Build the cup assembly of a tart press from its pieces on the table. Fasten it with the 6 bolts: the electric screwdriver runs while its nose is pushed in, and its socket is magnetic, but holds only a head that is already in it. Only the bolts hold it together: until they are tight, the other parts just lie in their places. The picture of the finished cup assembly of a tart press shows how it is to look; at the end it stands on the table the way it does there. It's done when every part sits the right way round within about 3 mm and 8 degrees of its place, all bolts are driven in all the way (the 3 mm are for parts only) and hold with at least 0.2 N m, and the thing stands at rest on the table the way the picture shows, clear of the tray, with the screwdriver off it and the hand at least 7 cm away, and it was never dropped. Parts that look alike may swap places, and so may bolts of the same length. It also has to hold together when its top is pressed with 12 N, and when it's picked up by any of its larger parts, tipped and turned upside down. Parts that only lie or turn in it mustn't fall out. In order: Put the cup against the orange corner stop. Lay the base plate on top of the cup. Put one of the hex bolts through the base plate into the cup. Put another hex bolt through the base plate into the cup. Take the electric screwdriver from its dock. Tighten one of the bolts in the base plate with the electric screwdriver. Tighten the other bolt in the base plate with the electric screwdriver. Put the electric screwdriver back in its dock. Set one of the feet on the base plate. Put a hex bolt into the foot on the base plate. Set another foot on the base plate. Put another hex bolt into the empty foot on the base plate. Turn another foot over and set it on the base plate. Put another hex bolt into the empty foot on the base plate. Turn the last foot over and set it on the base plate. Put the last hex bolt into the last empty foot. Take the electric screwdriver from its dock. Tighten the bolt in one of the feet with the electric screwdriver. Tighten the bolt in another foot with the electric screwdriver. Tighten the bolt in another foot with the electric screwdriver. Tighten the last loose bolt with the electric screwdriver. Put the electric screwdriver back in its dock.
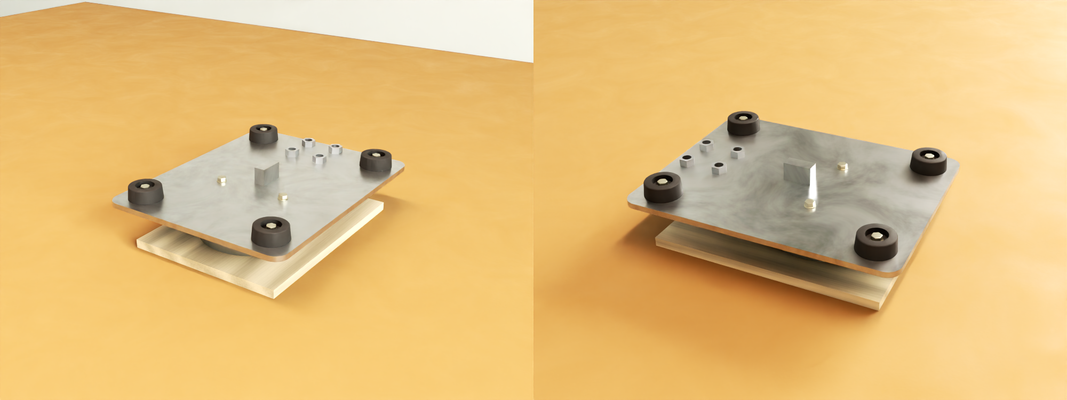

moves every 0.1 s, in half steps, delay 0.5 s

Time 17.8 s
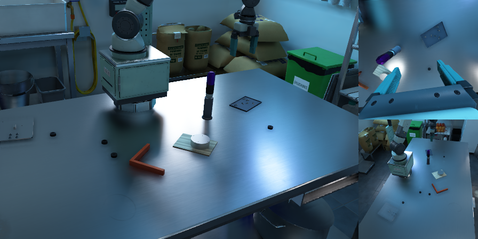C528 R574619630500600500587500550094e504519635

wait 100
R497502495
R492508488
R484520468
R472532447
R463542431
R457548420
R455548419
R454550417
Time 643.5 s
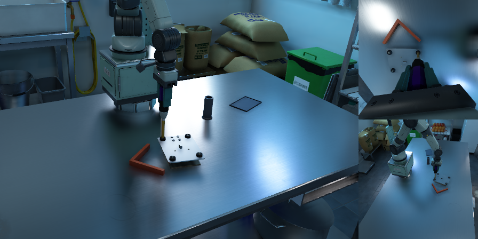C528 R495644549501600500453501588032e462520586

hold
hold
R500506502
hold
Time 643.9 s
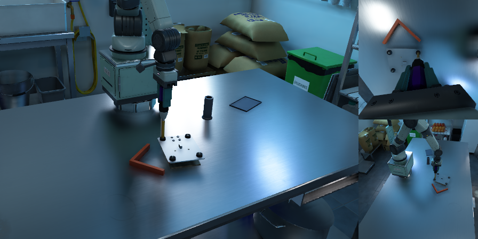C528 R495644549501600500453500588032e461520586

R498506500
R498506500
hold
hold
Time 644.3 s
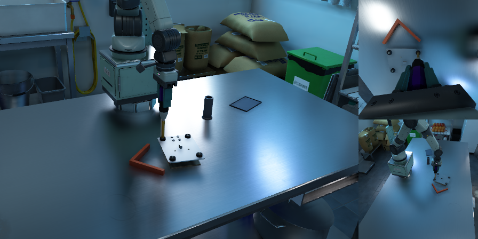C528 R495644548501600500453500588032e462521586

R500506500
hold
hold
R498506502
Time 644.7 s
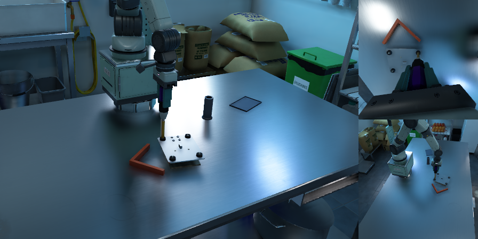C528 R495644548501600500453500588032e461521586

hold
R500506500
R500506500
hold
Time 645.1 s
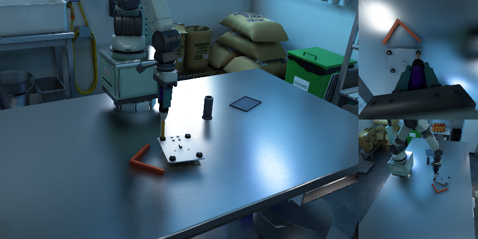C528 R495644549501600500453500588032e462521586

hold
R500508502
hold
R500506500
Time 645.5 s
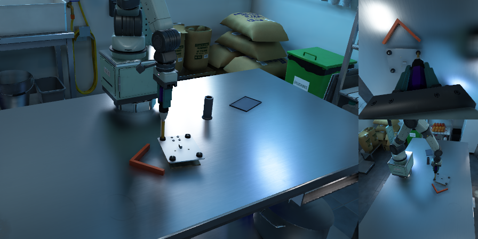C528 R495644548501600500453500588032e462521586

hold
hold
hold
hold
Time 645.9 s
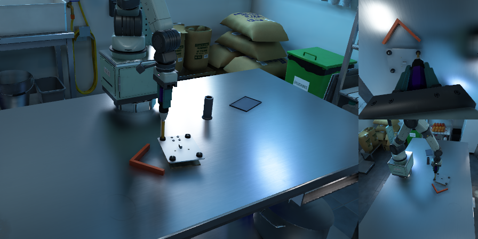C528 R495645549501600500453501588032e462521585

hold
R498508502
hold
hold
